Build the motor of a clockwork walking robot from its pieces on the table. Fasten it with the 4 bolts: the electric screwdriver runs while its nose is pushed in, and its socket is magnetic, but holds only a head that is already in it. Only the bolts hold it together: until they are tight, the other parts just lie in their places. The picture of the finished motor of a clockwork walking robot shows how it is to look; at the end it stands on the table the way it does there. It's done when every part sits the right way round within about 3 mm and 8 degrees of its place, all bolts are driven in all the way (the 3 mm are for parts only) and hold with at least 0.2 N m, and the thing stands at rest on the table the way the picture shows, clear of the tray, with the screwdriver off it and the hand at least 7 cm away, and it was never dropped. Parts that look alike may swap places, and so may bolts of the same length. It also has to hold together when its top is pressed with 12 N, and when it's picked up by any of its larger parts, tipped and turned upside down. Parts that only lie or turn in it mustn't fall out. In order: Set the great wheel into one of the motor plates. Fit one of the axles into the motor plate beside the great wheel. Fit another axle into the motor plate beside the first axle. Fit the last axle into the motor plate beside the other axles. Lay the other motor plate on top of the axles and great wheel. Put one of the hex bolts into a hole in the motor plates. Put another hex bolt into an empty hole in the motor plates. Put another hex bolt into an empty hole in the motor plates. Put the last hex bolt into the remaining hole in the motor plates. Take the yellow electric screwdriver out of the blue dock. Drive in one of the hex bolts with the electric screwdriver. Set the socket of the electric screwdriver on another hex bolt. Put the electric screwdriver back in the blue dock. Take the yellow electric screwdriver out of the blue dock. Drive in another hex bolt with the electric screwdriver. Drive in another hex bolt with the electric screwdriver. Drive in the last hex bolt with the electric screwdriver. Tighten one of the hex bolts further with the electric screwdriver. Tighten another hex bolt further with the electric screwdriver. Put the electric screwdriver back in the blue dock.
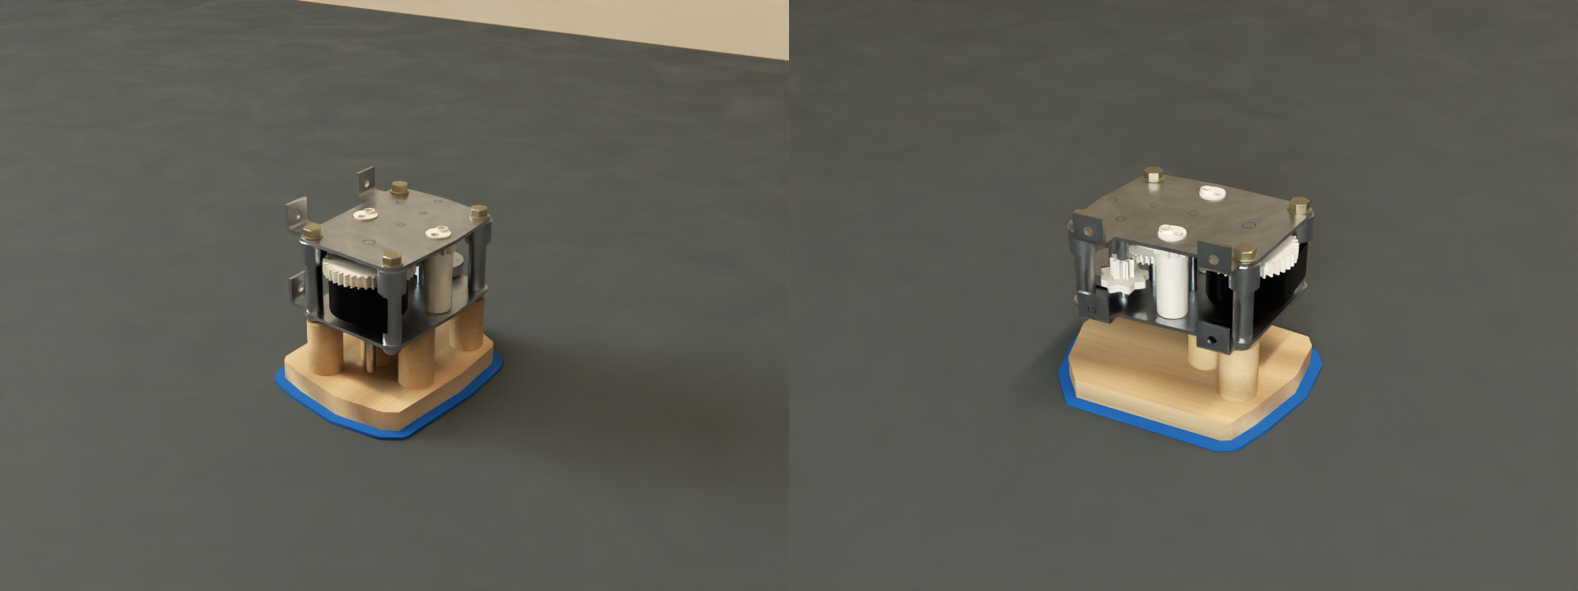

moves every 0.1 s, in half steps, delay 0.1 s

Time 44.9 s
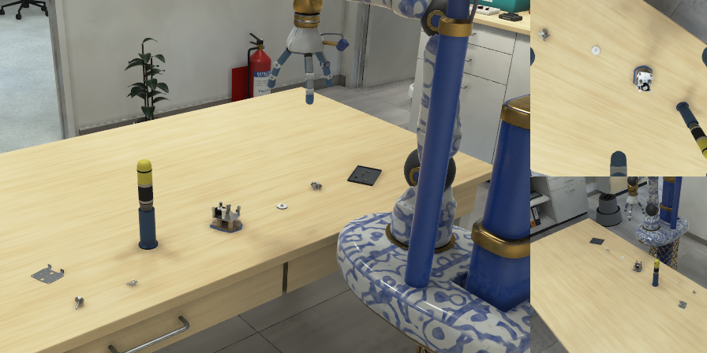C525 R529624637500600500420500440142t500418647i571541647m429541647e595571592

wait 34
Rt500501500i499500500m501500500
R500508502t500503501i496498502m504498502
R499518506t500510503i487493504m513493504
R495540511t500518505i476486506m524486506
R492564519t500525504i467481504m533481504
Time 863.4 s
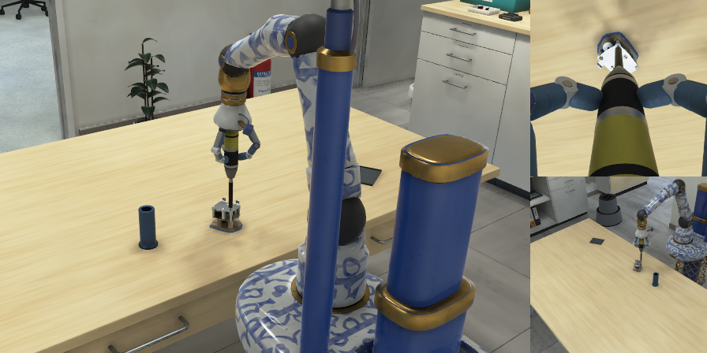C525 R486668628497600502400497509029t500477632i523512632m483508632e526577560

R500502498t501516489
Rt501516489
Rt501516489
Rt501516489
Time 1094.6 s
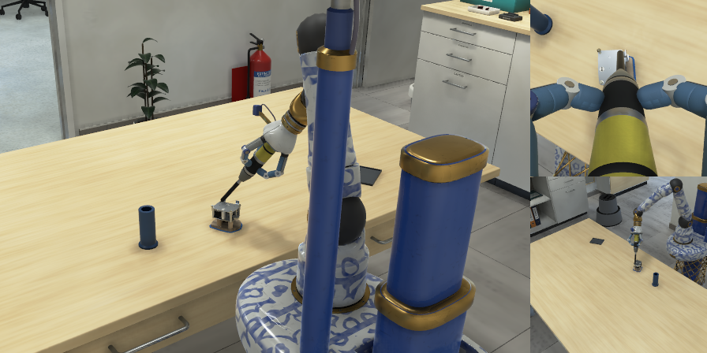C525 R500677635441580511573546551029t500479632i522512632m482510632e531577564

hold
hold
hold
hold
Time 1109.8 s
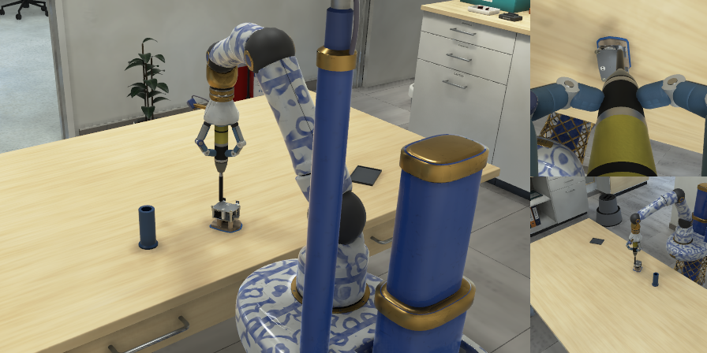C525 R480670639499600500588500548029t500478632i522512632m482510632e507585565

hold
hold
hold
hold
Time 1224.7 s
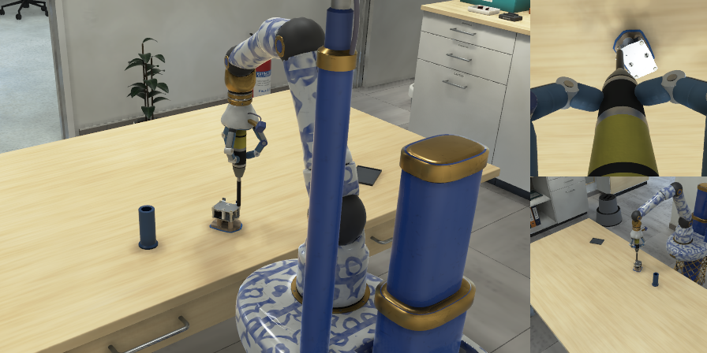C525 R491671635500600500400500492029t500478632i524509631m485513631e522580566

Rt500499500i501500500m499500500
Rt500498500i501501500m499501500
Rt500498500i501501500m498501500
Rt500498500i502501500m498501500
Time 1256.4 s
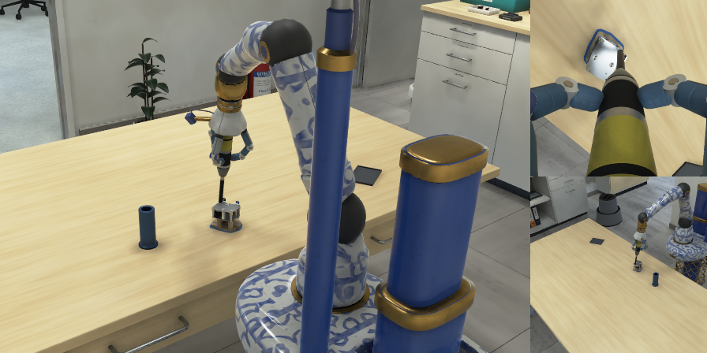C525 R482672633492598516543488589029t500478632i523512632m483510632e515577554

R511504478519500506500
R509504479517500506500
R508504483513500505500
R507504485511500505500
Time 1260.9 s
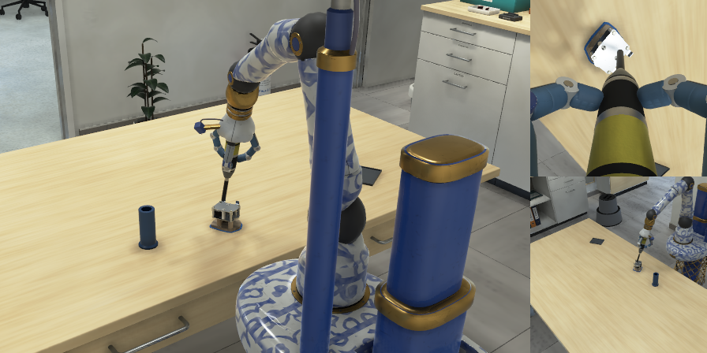C525 R486669626488596524516478596029t500478632i522512632m483510632e527573546

R501494504482450482500
R501496504481454484500
R501498504482460488500
R501500504485468493500
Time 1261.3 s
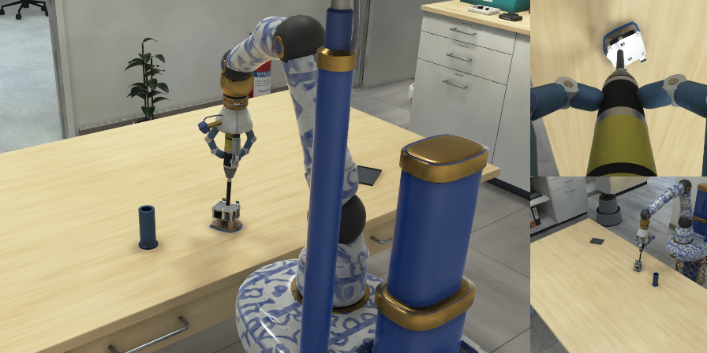C525 R487668627497600508479491597029t500478632i522512632m483510632e520576552

R502502502491478496500
R502504502495488497500
hold
hold
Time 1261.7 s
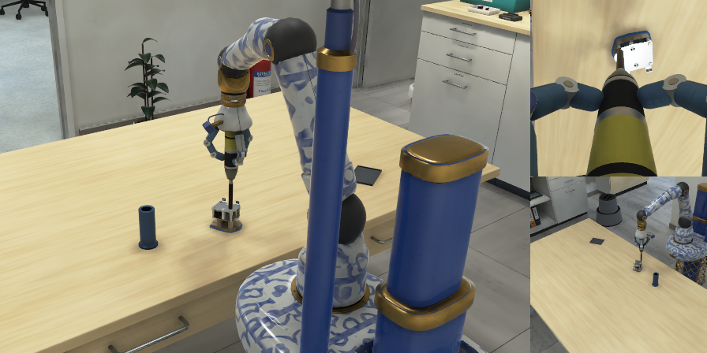C525 R487669627500600500462500592029t500478632i522512632m483510632e516578557

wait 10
Ri479489486
hold
hold
hold
hold
Rm521489483
hold
hold
hold
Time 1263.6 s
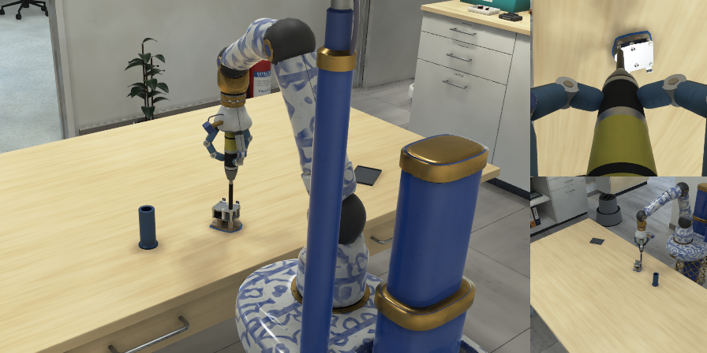C525 R487669627500600499462501592029t500478632i522512632m483510632e516578557

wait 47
R500498498
R502502498e493502496
R502504500
R500504500
R502502500500490500500
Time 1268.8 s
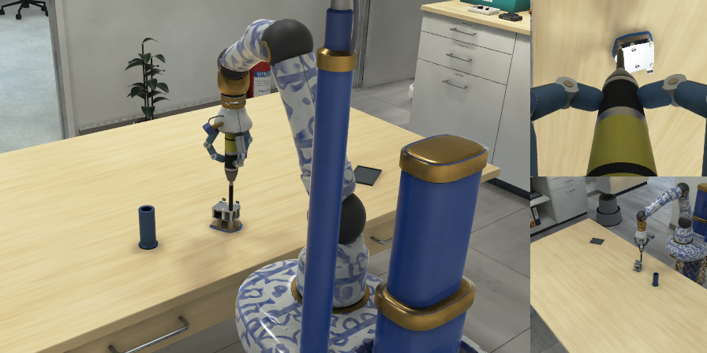C525 R487670627500600499462501592029t500478632i523512632m483510632e515578557

R500500500500464500500
R500500502500442500500
R500500502500434500500
R500500500500432500500
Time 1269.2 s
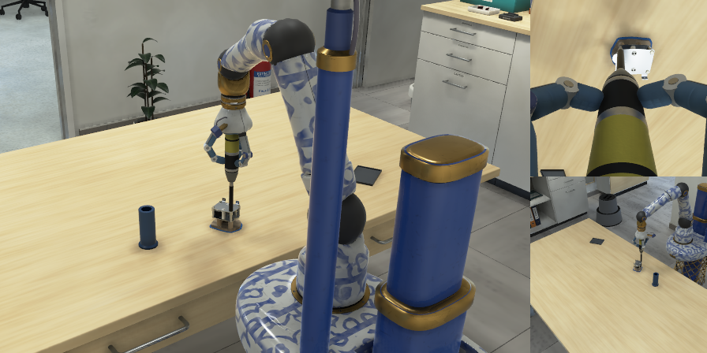C525 R487671627500600499436501577029t500478632i523512632m483510632e516578557

R498498500500434500500
R498496502500434500500m521489483
R498498502500434500500
R498498500500434500500
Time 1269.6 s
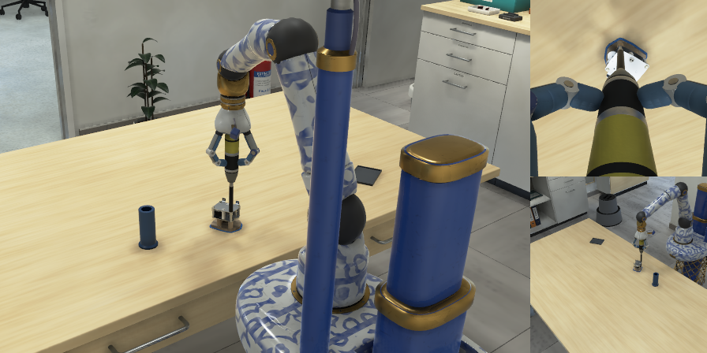C525 R487671627500600500407500537029t500478632i522512632m483510632e517578558

R500498500500432500500
R500498500500442500500
R500498500500470500500
R500498500500492500500
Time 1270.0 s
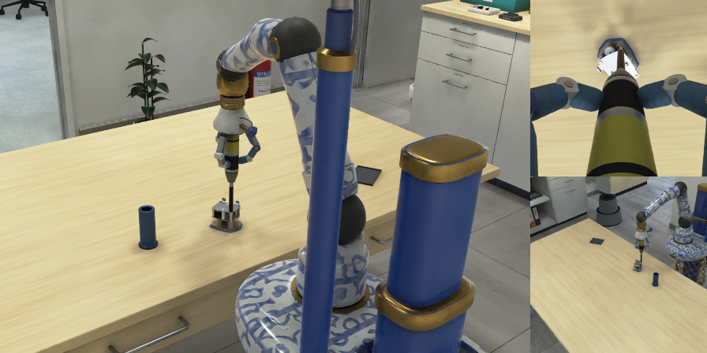C525 R487671627500600500400500493029t500478632i522512632m483510632e519578559

hold
hold
hold
hold
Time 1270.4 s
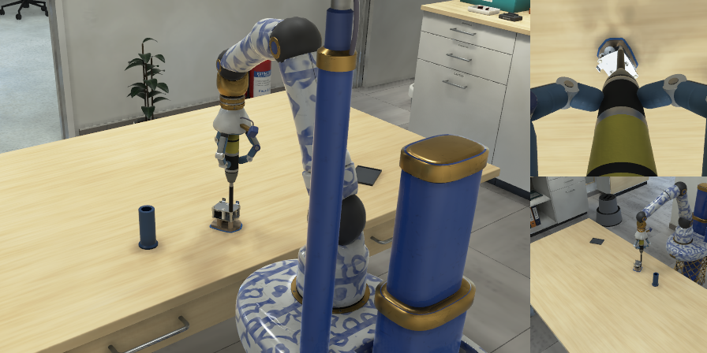C525 R487671627500600500400500492029t500478632i523512632m483511632e519578559

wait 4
Ri478489486
hold
hold
hold
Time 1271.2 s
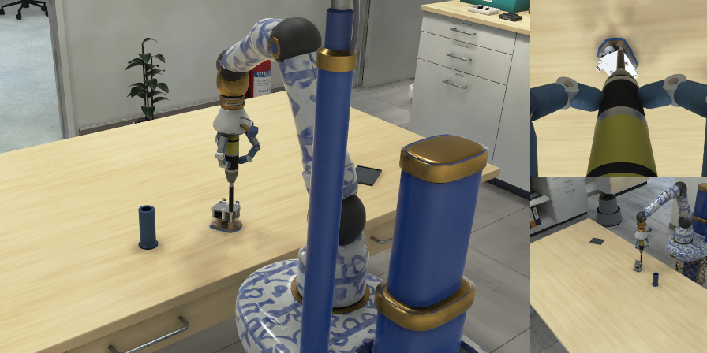C525 R487671627500600500400500492029t500478632i523512632m483511632e519578559

hold
hold
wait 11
R500508498
R500524498
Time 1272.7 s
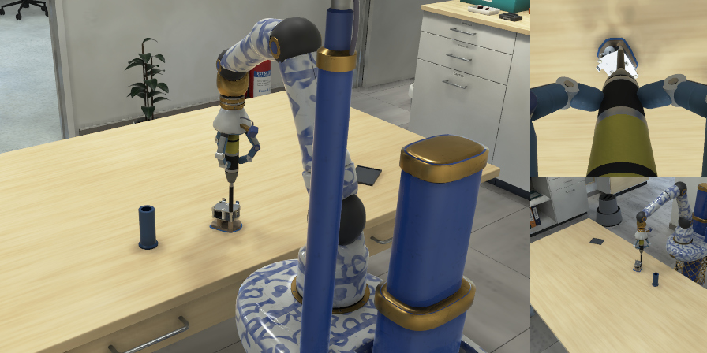C525 R487671627500600500400500492029t500478632i523512632m483511632e519578559

R500528498
Rt500514491i478489485m519488484
Rm518487485
hold
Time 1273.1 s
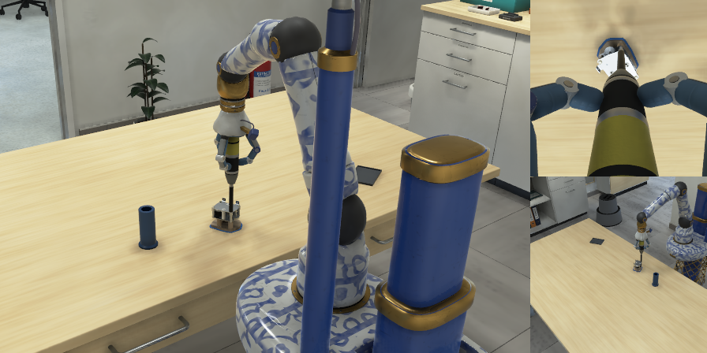C525 R487673627500600501400500492029t500478631i523511631m484511631e519578560

hold
hold
R500514500
R500504500
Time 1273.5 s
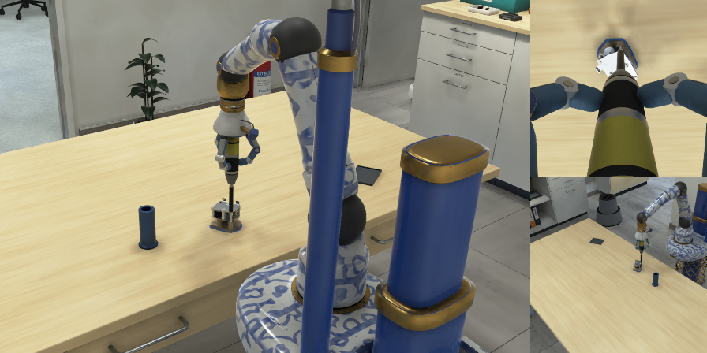C525 R487672627500600501400500492029t500478631i523511631m484511631e519578560

R500496500
R500492500
R500494500
hold
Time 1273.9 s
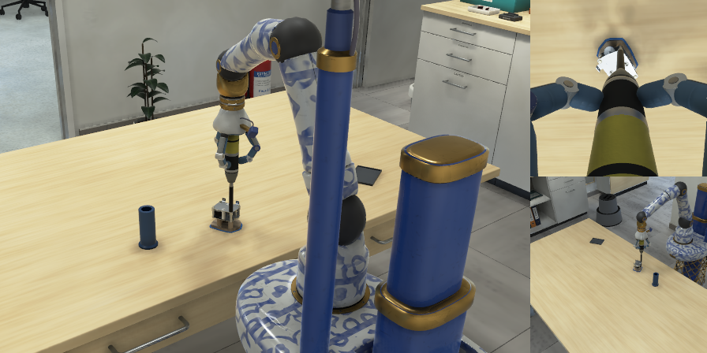C525 R487671627500600500400500492029t500478632i523511632m484511632e519578559

hold
hold
hold
hold
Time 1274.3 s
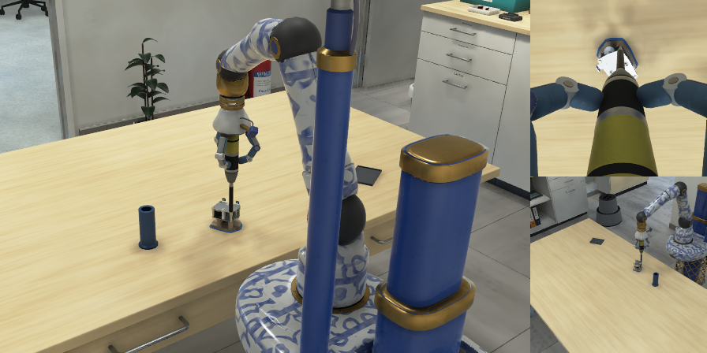C525 R487671627500600500400500492029t500478632i523511632m484511632e519578559

hold
hold
hold
hold
Ri478489485
hold
Rm519488484
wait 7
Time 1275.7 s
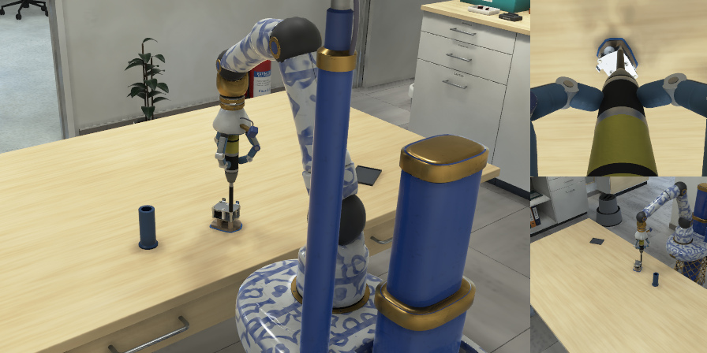C525 R487671627500600500400500492029t500478632i523511632m484511632e519578559

hold
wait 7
R501498506494500501500
R501500515487500501500
R504500521483500502500
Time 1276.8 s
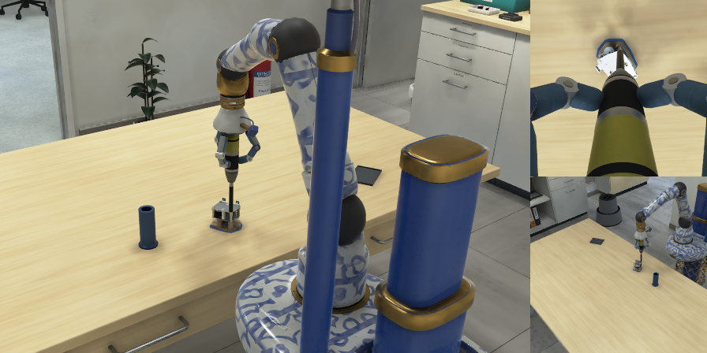C525 R487671628500600497400500492029t500478632i523511632m484511632e518579560

R505502526479500502500
R504502528477500503500
R504504529477500503500
R504504528477500503500
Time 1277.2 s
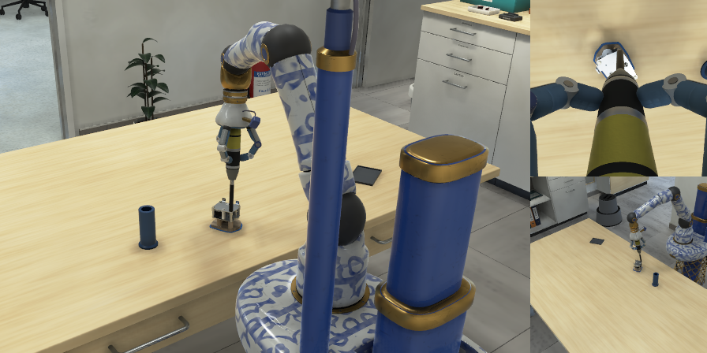C525 R487672633498598481400497493029t500478632i523511632m483511632e515584570

R503504525479500502500
R503504523481500502500
R504506519483500502500
R504506517485500503500m520489484
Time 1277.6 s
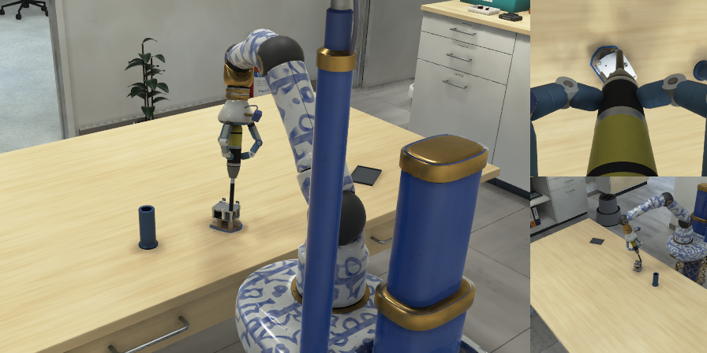C525 R488673638496594467400494493029t500478632i523511632m483510632e513593582

R501504513487500501500
R502502509492500500500
R501500506496500501500
R501498504
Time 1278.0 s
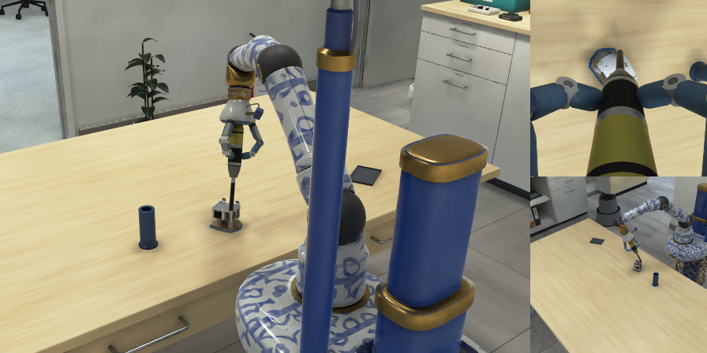C525 R488674641495591459400492494029t500478632i523511632m483510632e513599589

R502496502i479488485
hold
R500496500
hold
